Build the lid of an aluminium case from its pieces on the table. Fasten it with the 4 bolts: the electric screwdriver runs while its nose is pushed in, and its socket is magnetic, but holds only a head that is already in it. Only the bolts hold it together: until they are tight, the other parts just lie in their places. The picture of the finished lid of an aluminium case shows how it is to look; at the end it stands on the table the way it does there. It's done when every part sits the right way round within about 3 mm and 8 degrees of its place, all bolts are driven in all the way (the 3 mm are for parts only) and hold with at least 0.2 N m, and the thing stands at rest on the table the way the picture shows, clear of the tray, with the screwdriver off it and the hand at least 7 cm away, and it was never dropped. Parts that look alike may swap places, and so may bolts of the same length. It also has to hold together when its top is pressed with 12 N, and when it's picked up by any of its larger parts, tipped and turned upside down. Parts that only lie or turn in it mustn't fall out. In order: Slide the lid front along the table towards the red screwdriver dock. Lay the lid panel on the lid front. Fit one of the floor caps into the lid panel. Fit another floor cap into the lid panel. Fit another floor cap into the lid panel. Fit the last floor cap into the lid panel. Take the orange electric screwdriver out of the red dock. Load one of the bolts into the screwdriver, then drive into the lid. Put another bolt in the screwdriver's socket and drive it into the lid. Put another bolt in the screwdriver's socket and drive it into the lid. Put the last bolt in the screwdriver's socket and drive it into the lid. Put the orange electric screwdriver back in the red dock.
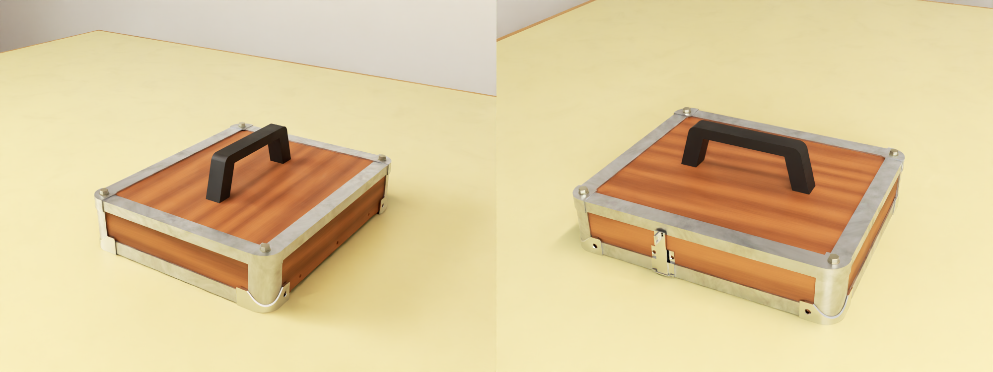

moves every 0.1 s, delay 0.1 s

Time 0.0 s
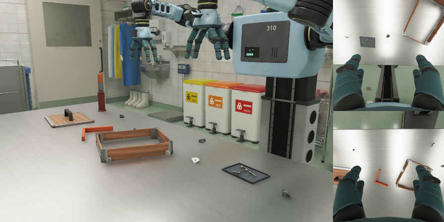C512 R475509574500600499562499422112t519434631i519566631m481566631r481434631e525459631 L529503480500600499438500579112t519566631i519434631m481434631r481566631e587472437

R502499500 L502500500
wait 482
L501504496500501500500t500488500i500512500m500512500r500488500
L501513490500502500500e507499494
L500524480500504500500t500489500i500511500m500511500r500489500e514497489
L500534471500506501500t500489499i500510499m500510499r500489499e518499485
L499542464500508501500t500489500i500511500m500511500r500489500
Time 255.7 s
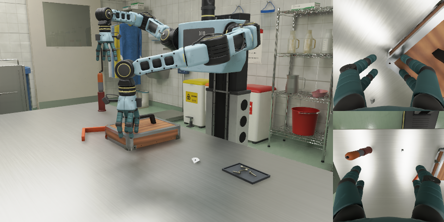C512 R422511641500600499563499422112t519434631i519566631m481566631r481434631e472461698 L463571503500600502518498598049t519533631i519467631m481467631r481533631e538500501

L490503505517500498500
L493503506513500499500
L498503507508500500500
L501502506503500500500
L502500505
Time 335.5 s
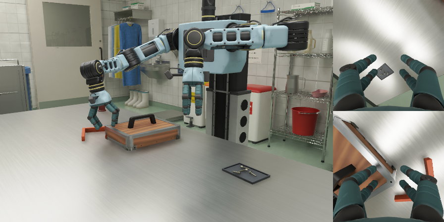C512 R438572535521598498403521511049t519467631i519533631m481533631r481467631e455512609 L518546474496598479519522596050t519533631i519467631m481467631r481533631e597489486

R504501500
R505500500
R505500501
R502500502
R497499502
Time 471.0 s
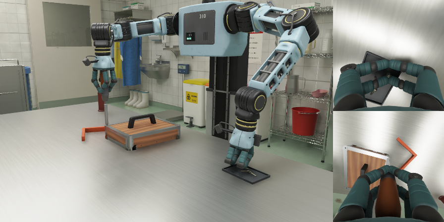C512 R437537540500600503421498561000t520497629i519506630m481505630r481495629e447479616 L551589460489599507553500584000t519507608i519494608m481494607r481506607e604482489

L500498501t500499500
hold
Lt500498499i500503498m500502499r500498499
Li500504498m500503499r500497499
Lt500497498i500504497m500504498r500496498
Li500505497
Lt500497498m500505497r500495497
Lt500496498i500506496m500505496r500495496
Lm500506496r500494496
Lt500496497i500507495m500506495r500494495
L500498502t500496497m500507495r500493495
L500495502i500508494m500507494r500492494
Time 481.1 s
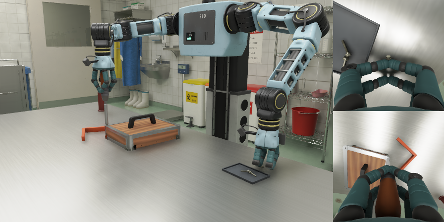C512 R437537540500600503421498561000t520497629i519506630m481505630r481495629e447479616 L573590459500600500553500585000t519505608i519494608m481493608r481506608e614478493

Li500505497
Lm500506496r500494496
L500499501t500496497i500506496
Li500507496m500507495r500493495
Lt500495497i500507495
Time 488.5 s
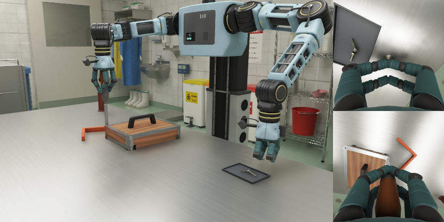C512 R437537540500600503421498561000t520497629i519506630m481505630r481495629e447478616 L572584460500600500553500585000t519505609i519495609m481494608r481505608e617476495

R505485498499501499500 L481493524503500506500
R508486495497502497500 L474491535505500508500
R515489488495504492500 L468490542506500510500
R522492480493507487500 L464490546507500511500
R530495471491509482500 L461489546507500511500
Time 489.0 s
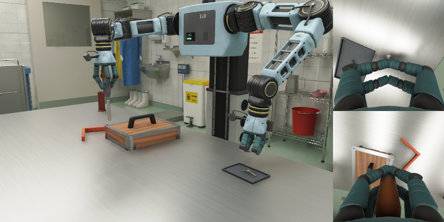C512 R441533536507600498424507564000t520497629i519506630m481505630r481495629e447478614 L561581474489599507553501585000t519505609i519495609m481494608r481505608e619475496

R537497463490511479500 L459489545507500511500
R543500463489512475500 L459488545507500511500
R547502467488513473500 L459488547507500512500
R550508479489513471500 L460489547507500512500
R551513491489513470500 L460489546506500511500
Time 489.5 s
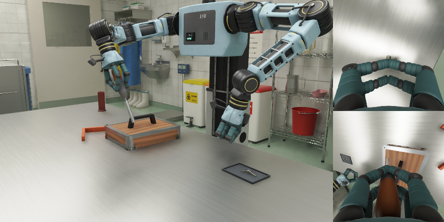C512 R460533521539590479444541572000t520497629i519506630m481505630r481495629e452485609 L544576493473595516553501585000t519505609i519495609m481494608r481505608e618476495

R551519503491512470500i500467476 L466491540506500509500
R551522513491511470500 L474492534505500508500
R551525521493510470500 L484495523
R552526526493508470500
R549525526495507472500
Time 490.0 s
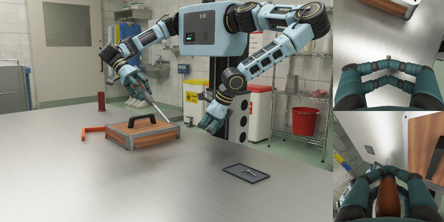C512 R482543524568562461480567572000t520497629i519506630m481505630r481495629e453504623 L533573506464591522553501585000t519505608i519495609m481494608r481505608e615478494

R543523523496506476500 L500499502
R537519514497504483500
R532517504498502490500
R523511498
R513506498
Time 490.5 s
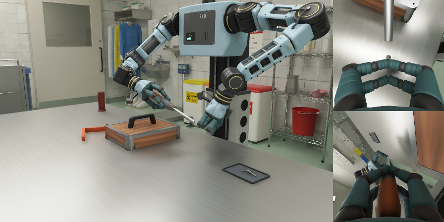C512 R498551529578543455500572569000t520497629i519506630m481505630r481495629e460515630 L533573506464591522553500585000t519505608i519495609m481494608r481505608e615478494

L500499501
Lt500495496
hold
hold
hold
hold
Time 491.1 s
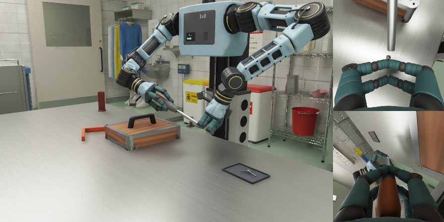C512 R499551528578543455500572569000t520497629i519506630m481505630r481495629e460516630 L533573506464591522553500585000t519505608i519495609m481494608r481505608e615478494

hold
hold
hold
hold
hold
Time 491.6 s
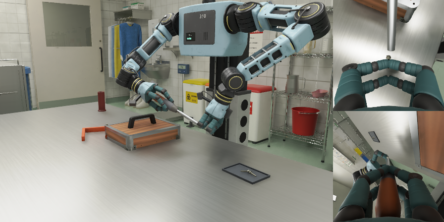C512 R499551528578543455500572569000t520497629i519506630m481505630r481495629e460516630 L533573506464591522553500585000t519505608i519495608m481494608r481505608e615478494

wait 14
R501499500
R503501498
R505503497
R505503497
R504502498
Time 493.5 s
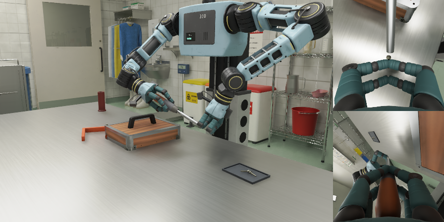C512 R500552527578543455500572569000t520497629i519506630m481505630r481495629e461516628 L533573506464591522553500585000t519505608i519495608m481494608r481505608e615478494

R503501499500500500500
R503500500
R503500500
R503500499498499501500
R503501499494496504500
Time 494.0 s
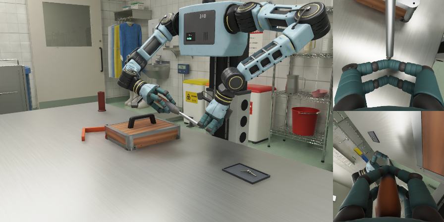C512 R501553526578543455500572569000t520497629i519506630m481505630r481495629e462516627 L533573506464591522553500585000t519505608i519495608m481494608r481505608e615478494

R502500500489494507500 L499498502
R502500500485492509500 L499498502
R501499501483491510500
R501499501483491510500
R501499501483491510500
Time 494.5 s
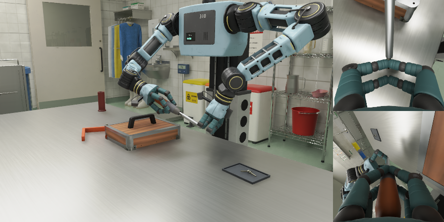C512 R501553526578544455486582555000t520497629i519506630m481505630r481495629e462517627 L533573506464591522553500585000t519505608i519495608m481494608r481505608e615478494

R501500501483491510500
R501500501483491510500
R501499501483491510500
R501499502484491509500
R500499502484491509500
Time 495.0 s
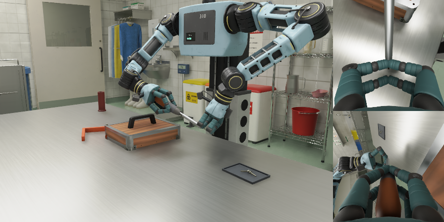C512 R502553525577544454467589530000t520497629i519506630m481505630r481495629e463518627 L533573506464591522553500585000t519505608i519495608m481494608r481505608e615478494

R500499502484491510500
R500499501483491510500
R500499501483491510500
R500500501484490510500
R500499501484491510500
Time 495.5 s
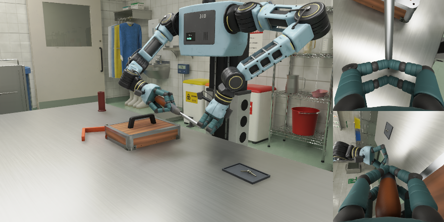C512 R502553525577544454451587503000t520497629i519506630m481505630r481495629e464518627 L533573506464591522553501585000t519505608i519495608m481494608r481505608e615478494

R501499501484491510500
R501498502483491509500
R501499502483491509500
R500499502485492509500
R500499501490494506500
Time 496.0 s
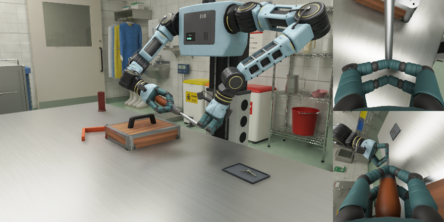C512 R502553525577544453441577476000t520497629i519506630m481505630r481495629e464519628 L533573506464591522553501585000t519505608i519495608m481494608r481505608e615478494

Lt500495496
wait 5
L500500501i500508493m500508494r500492494
Lt500498498i500504497m500504497r500496497
Lt500501500i500499500m500499500r500501500
Lt500503500i500497500m500497500r500503500
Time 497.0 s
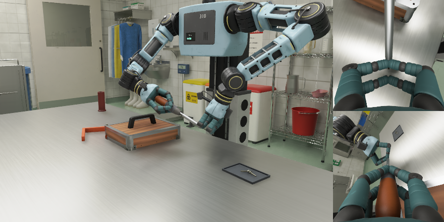C512 R502553525576545453439573469000t520497629i519506630m481505630r481495629e465519627 L533573506464590522553501585000t519505608i519495608m481494608r481505608e615478494

Lt500505500i500495500m500496500r500504500
Lt500508500i500492500m500494500r500507500
hold
Lt500503501i500495501
Lt500501501
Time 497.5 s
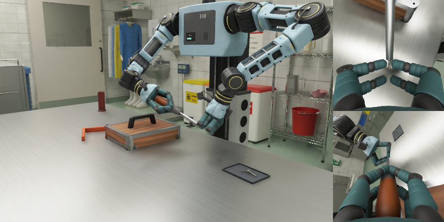C512 R502553525577545454439573469000t520497629i519506630m481505630r481495629e465519627 L533573506464591522553500585010t519514608i519488608m481488608r481513609e615478494

L502497501
L503494500
L504491499
L503489498
L503489498
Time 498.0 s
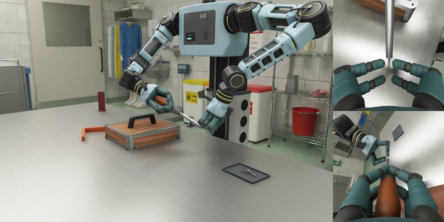C512 R502553525577544454439573469000t520497629i519506630m481505630r481495629e465519627 L534571505464591522553501585012t519514609i519486609m481487609r481514609e616477494

L504489498
L503492499
L502495500
hold
hold
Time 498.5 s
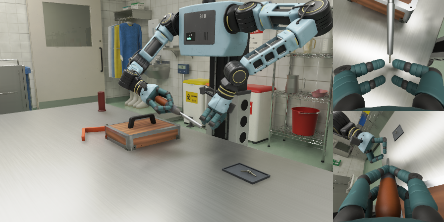C512 R502553525577544454439573469000t520497629i519506630m481505630r481495629e465519627 L535568504464591522553500585012t519514609i519486609m481487609r481514609e618475495

hold
hold
hold
hold
hold
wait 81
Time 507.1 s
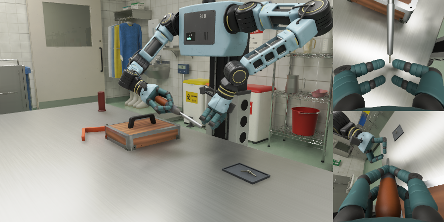C512 R502553525577545454439573469000t520497629i519506630m481505630r481495629e465519627 L535568504464591522553500585012t519514609i519486609m481487609r481514609e618475495

hold
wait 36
Lt500499500i500501500r500499501
R499495505499499504500 L498496500503497502500
R497490510499498508500 L495491498506492505500
R495482517498495515500 L490484495510486509500
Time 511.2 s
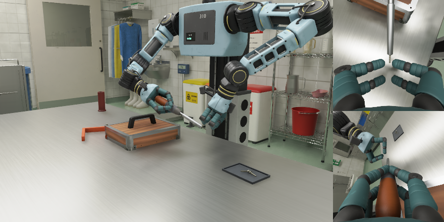C512 R502553526576546454437571469000t520497629i519506630m481505630r481495629e463518628 L534568504462590523551499586010t519513609i519487609m481487609r481513609e619474496

R494476522497492521500 L486478492514481511500
R493472524496489525500 L484476488516477513500
R491471525497487527500 L484476484516475513500
R490472526498486528500 L485478481515473513500
R490474526499485528500 L486479478515472513500
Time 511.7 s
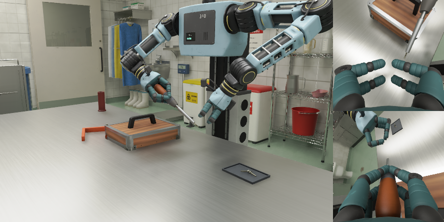C512 R499543535563567461423547457000t520497629i519506630m481505630r481495629e453509633 L528558499441577526524486596010t519513609i519487609m481487609r481513609e622472498

R490476526500483527500 L487480475514471512500
R490477525501482526500 L488480473513471512500
R489475527502482525500 L490482471512470510500
R488473532503482523500 L493484468511469509500
R486472538504482522500 L496487468511468508500
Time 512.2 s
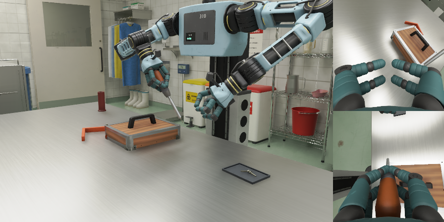C512 R494533546540588474423516438000t520497629i519506630m481505630r481495629e446496632 L522550487422561510487467594010t519513609i519487609m481487609r481513609e625470500

R484476544505481522500 L499488467511468507500
R483482546506480523500 L502492467511468505500
R483489545508479523500 L504496467510468504500
R484494541509479522500 L506499468510467503500
R486497537510480520500 L507500469510467502500
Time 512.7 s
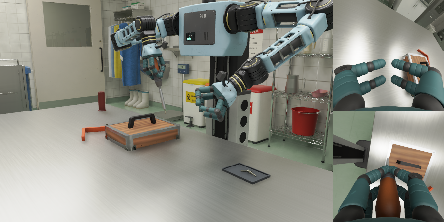C512 R487526564514598488441499419000t520497629i519506630m481505630r481495629e442486636 L522547471419555482450451572010t519513609i519487609m481487609r481513609e627472501

R488504530509485515500 L510502469511467501500
R492513521506491509500 L514504469511468500500
R495514512 L517507471512468499500
L519510473513468497500
L520513476514469496500
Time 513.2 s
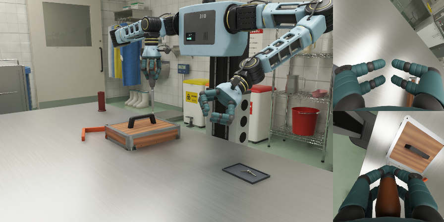C512 R483530573498600498456498410000t520497629i519506630m481505630r481495629e442485638 L528549457434561456425442532010t519513609i519487609m481487609r481513609e625472500

R500500502 L521516479515470495500
L521518482515470495500
L521518486516470494500
R500499502500499500500 L521519490518471493500
L521520493519472493500
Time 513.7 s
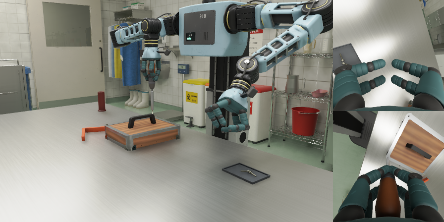C512 R483530574498600499456498410000t520497629i519506630m481505630r481495629e442485638 L538557448461576448418446483010t519513609i519487609m481487609r481513609e620473496

L520521497520474493500
R501499501 L520522500521474493500
L518521503523475493500
L517521505524476493500
L515521509525478494500
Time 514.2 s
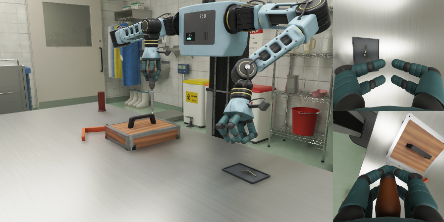C512 R483530574498600499457498410000t520497629i519506630m481505630r481495629e442485638 L547566447485591461427464442010t519513609i519487609m481487609r481513609e614474493

L512521512525480495500
L509517512523482496500
L506513510520485496500
L504507507514490498500
L502503505
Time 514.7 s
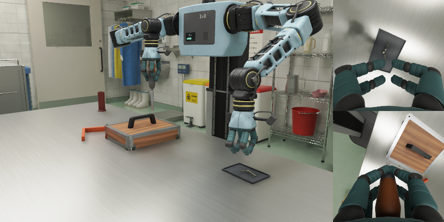C512 R483530574498600499457498410000t520497629i519506630m481505630r481495629e442485638 L552575452500600495448496415010t519513609i519487609m481487609r481513609e604477489

hold
hold
hold
hold
hold
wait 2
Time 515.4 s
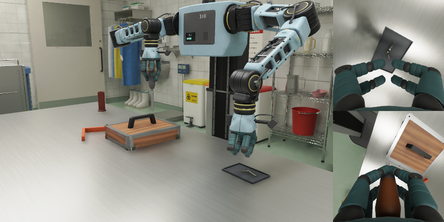C512 R483530574498600499457498410000t520497629i519506630m481505630r481495629e442485638 L553576452501600500450500413010t519513609i519487609m481487609r481513609e604477489

hold
hold
hold
hold
hold
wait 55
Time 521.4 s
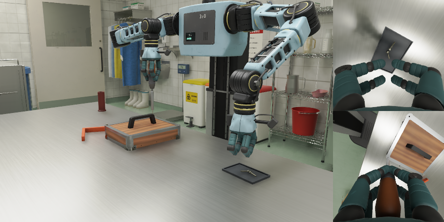C512 R483530574498600499457498410000t520497629i519506630m481505630r481495629e442485638 L553576452501600499450500413010t519513609i519487609m481487609r481513609e604477489

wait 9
R501502501
R502505500
R501506500
R501504500
R500503501
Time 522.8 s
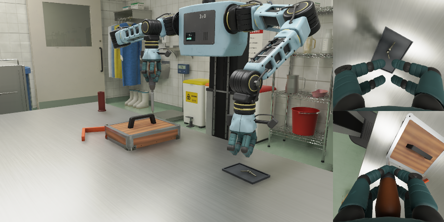C512 R483532573498600499457498410000t520497629i519506630m481505630r481495629e442486638 L553576452501600499450500413010t519513609i519487609m481487609r481513609e604477489

hold
R500502502
R500502501
R500502501
R500502501
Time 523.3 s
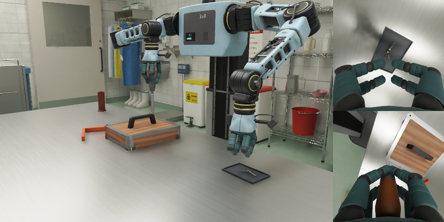C512 R483533573498600499457498410000t520497629i519506630m481505630r481495629e442487638 L553576452501600499450500413010t519513609i519487609m481487609r481513609e604477489

hold
R500502502
hold
hold
hold
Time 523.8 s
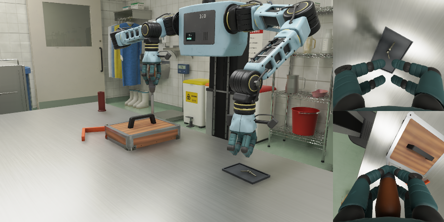C512 R483534573498600499457498410000t520497629i519506630m481505630r481495629e442487638 L553576452501600499450500413010t519513609i519487609m481487609r481513609e604477489

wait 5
R501501501
R501503501
R501504501
R500504501
R500504501
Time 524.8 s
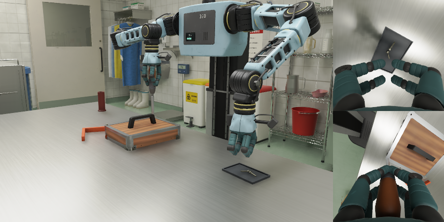C512 R483536573498600499457498410000t520497629i519506630m481505630r481495629e442488638 L553576452501600499450500413010t519513609i519487609m481487609r481513609e604477489

R500505502
R500505502
R500506502
hold
R500503501
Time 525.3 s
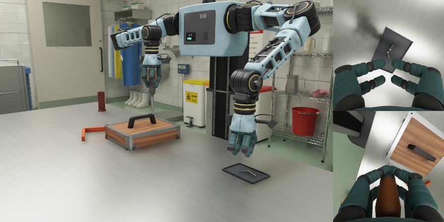C512 R483537573498600499457498410000t520497629i519506630m481505630r481495629e442488638 L553576452500600499450500413010t519513609i519487609m481487609r481513609e604477489

hold
hold
R501503502
L500499501
R501504502
